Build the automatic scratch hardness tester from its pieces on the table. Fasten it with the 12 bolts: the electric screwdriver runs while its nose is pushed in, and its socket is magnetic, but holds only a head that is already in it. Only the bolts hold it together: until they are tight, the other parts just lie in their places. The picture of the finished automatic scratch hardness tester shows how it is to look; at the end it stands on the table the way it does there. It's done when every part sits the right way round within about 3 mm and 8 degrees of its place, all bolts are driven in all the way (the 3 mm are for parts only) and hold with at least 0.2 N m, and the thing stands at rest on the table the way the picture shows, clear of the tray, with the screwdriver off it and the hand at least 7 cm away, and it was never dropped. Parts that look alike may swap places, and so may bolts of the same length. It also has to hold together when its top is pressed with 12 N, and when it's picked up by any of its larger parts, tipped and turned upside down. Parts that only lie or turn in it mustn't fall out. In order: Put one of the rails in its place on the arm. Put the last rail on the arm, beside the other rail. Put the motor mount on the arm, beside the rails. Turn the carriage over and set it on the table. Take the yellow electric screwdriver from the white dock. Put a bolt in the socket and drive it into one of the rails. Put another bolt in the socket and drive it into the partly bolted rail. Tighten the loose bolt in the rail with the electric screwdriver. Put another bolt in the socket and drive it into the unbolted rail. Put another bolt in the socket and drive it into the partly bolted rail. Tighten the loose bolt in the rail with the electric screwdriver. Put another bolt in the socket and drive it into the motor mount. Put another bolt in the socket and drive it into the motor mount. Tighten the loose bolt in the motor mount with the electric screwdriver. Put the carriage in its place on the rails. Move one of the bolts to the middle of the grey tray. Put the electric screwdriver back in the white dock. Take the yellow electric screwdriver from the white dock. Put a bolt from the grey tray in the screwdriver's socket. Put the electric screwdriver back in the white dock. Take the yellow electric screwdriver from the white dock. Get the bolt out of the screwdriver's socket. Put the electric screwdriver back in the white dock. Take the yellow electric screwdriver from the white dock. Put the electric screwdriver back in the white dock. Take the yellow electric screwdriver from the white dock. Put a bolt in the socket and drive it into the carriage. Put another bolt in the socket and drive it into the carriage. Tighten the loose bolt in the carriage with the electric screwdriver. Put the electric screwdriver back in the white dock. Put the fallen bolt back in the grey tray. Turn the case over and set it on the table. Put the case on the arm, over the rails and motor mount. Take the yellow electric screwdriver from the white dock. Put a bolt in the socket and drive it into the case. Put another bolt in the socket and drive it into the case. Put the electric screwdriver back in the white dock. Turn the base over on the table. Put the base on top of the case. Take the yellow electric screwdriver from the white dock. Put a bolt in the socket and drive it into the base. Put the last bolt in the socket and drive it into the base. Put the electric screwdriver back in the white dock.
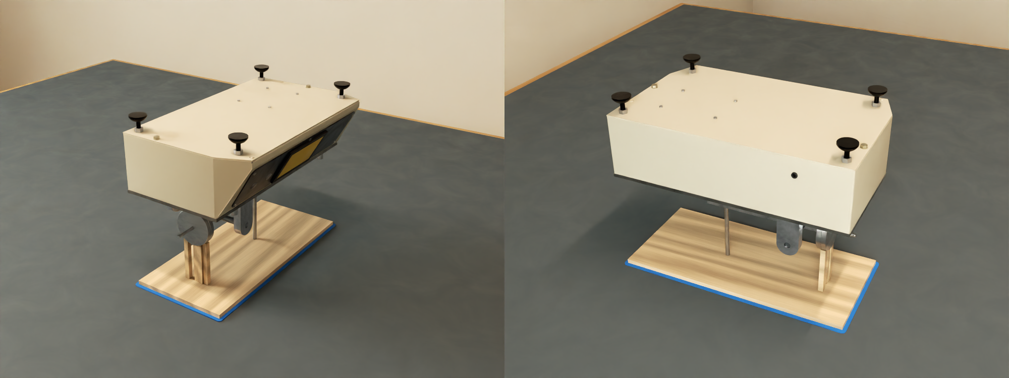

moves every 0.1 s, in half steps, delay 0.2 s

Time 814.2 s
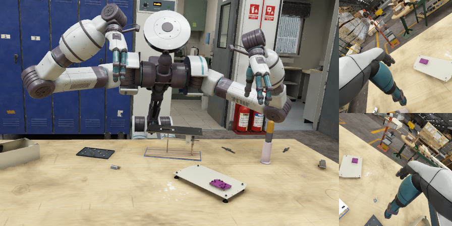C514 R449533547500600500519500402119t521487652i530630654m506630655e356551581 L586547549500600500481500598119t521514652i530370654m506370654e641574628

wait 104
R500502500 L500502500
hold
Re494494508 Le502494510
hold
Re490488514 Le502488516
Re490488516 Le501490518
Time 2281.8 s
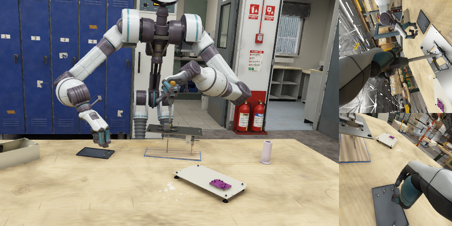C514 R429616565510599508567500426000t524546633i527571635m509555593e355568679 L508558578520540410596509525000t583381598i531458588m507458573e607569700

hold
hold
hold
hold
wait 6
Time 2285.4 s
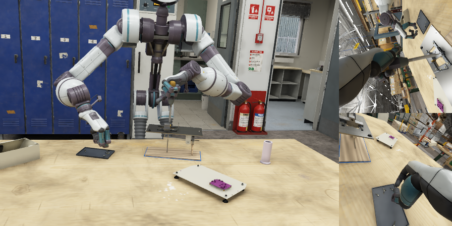C514 R429616565510599508567500426000t524546633i527571635m509555593e355568679 L508558578520540411596509525000t583381598i531458588m507458573e607569699

hold
hold
hold
hold
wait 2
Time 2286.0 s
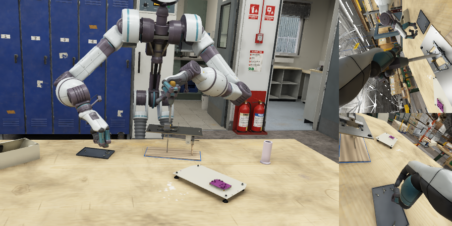C514 R429616565510599508567500426000t524546633i527571635m509555593e355568679 L508558578520540411596509525000t583381598i531458588m507458573e607569699

hold
hold
hold
hold
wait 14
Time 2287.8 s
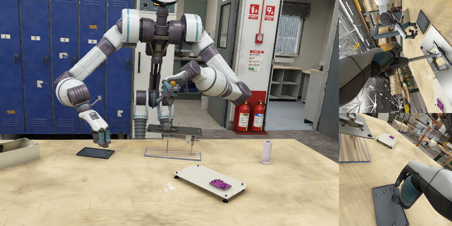C514 R429616565510599508567500426000t524546633i527571635m509555593e355568679 L508558578520540411596509525000t583381598i531458588m507458573e607569699

L500500502502500500500
hold
L500500502
L500500502502500500500
hold
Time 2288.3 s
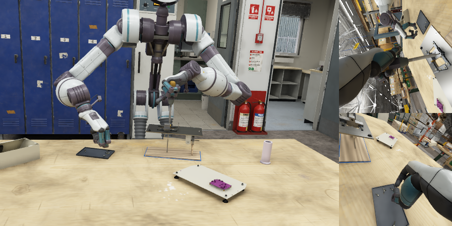C514 R429616565510599508567500426000t524546633i527571635m509555593e355568679 L508558578519541411596509525000t583381598i531458588m507458573e607569699

L500498500
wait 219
L500500502
hold
L500502502
hold
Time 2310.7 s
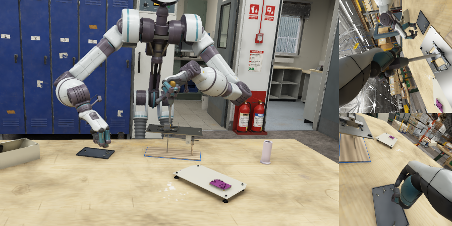C514 R429616565510599508567500426000t524546633i527571635m509555593e355568679 L508558579519541411596509525000t583381598i531458587m507458573e607569699

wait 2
L498500500
L500500500
hold
L500498502
hold
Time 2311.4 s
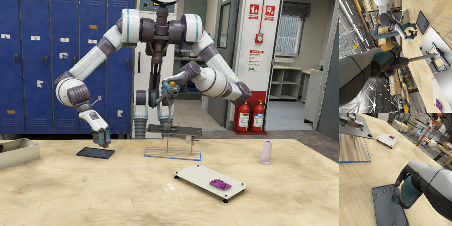C514 R429616565510599508567500426000t524546633i527571635m509555593e355568679 L507559579520541411596509525000t584381598i531458587m507458573e607570700

hold
L498500498
L500500498
hold
L502498502i501499493
L501500504
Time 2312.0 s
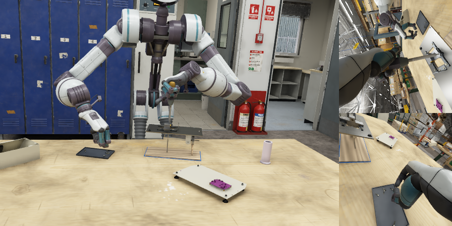C514 R429616565510599508567500426000t524546633i527571635m509555593e355568679 L507559579519541411596509525000t584381598i531458587m507458573e606570699

L502500502
L500500500
hold
L498500500
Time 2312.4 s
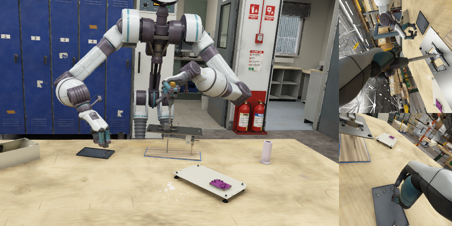C514 R429616565510599508567500426000t524546633i527571635m509555593e355568679 L508559579519541411596509525000t584381598i531459587m507458573e607570700

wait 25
L500500500
L500502502
L500504502
L500504502
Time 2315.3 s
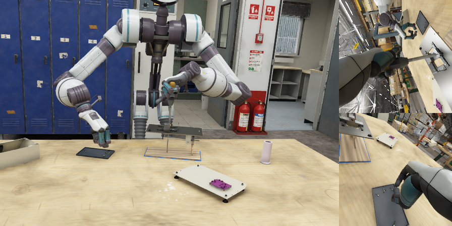C514 R429616565510599508567500426000t524546633i527571635m509555593e355568679 L507559579519541411596509525000t584382598i531459587m507458573e607570700

L500504500500500500500
hold
hold
hold
L500502500
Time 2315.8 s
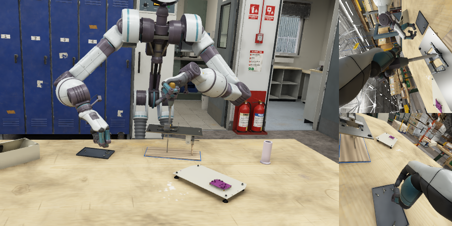C514 R429616565510599508567500426000t524546633i527571635m509555593e355567679 L507560579519541411596509525000t584381598i531459587m507458573e606570700

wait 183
L500504500
L500506500498500498500
L500510500
L500508502498500500500
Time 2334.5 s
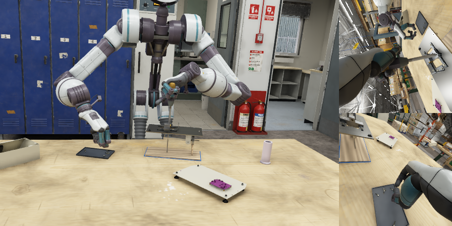C514 R429616565510599508567500426000t524546633i527571635m509555593e355568679 L507560579519541411596509525000t583381598i531459587m507458573e607570700

L502506502
L500506498
L501506494
L503504496
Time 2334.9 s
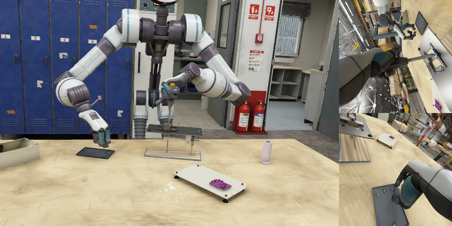C514 R429616565510599508567500426000t524546633i527571635m509555593e355568679 L507561580519541411596509525000t583381598i531459587m507458573e607570701

L504504501
L502506498
L499506496
L501506496
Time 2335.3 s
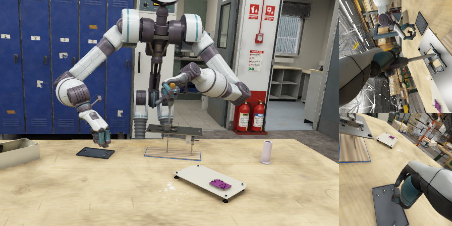C514 R429616565510599508567500426000t524546633i527571635m509555593e355568679 L507561579519542411596509525000t583381598i531459586m507458573e607570701

L504506499496500497500
L502506498
L498506500
L500506498
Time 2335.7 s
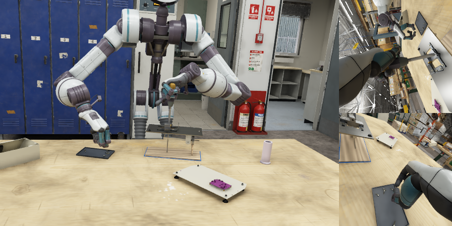C514 R429616565510599508567500426000t524546633i527571635m509555593e355568679 L508561579519541411596509525000t583381598i531459586m507458573e607570701

L503506494
L503506494i500499494
L500506498
hold
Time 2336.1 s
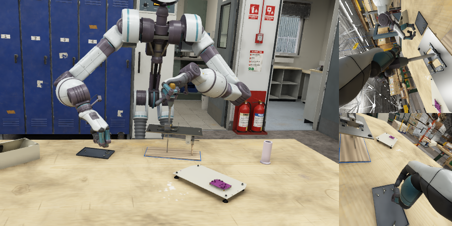C514 R429616565510599508567500426000t524546633i527571635m509555593e355568679 L507561579519542411596509525000t583381598i531459586m507458573e607570701

hold
Li501499494
Li501499494
L502508498
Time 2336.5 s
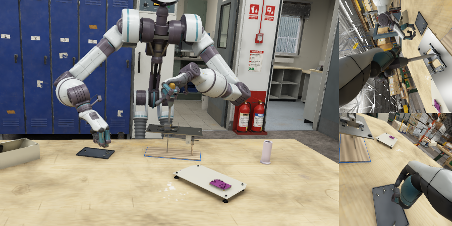C514 R429616565510599508567500426000t524546633i527571635m509555593e355568679 L507561579519542411596509525000t583381598i530459585m507459573e606570701

hold
L502502498
L502498498498500500500
L502496498
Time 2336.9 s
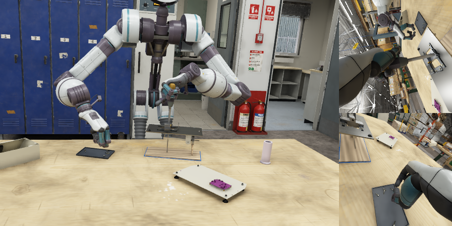C514 R429616565510599508567500426000t524546633i527571635m509555593e355568679 L507561579519541411596509525000t583381598i531459585m507459573e607570701

hold
L502498500500500498500
hold
L500496500500500500500
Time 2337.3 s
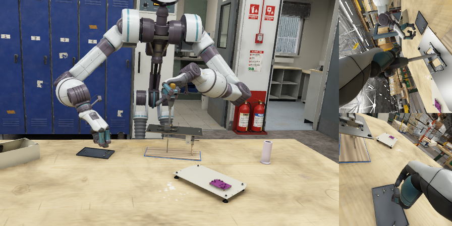C514 R429616565510599508567500426000t524546633i527571635m509555593e355568679 L508561579520541411596509525000t584382598i531459585m507459573e607570701

hold
hold
hold
hold
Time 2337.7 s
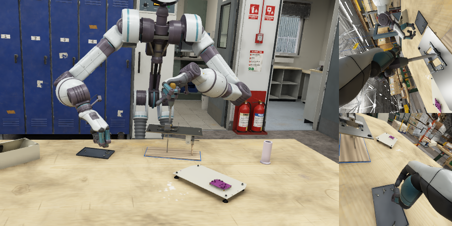C514 R429616565510599508567500426000t524546633i527571635m509555593e355567679 L508560579520541411596508525000t584382598i531459585m507459573e607570701

hold
hold
hold
hold
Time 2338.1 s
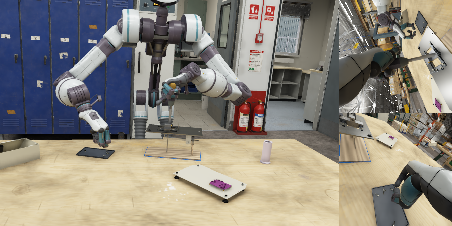C514 R429616565510599508567500426000t524546633i527571635m509555593e355568679 L508560579520541411596508525000t584382598i531459585m507459573e607570701

hold
hold
hold
hold
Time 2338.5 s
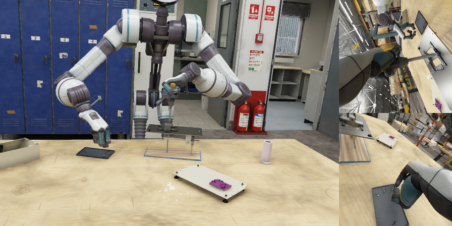C514 R429616565510599508567500426000t524546633i527571635m509555593e355568679 L508560579520541411596508525000t584382598i531459585m507459573e607570701

hold
hold
hold
hold
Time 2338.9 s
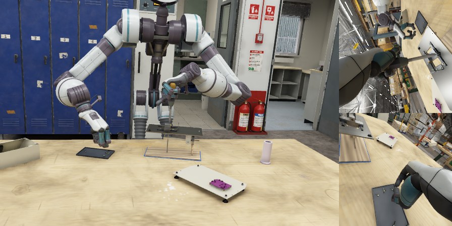C514 R429616565510599508567500426000t524546633i527571635m509555593e355568679 L508560579520541411596508525000t584382598i531459585m507459573e607570701

hold
hold
hold
hold
